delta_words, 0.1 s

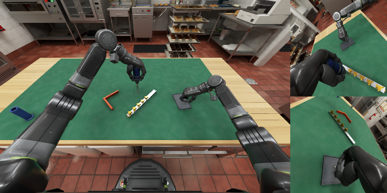R 284 549 419, -4 100 0, -97 -4 24, 0, tips 18 40 105, 19 54 107, 6 45 65, -10 42 58, -21 41 53. L -44 335 417, 1 100 0, -97 0 -26, 25, tips 16 -25 124, 24 -65 125, 7 -66 126, -10 -43 56, -22 -42 50. Base. Head 0 46. Camera 589, 0 76 65, 100 0 0

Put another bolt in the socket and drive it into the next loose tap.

R left 1 up 1 away 1 tipaway 0t500501500i500498499m500500499r500500500l500500500 L up 1 tipaway 0 close 15t504466487i497517494m499516493r500500500l500500500 B500500500
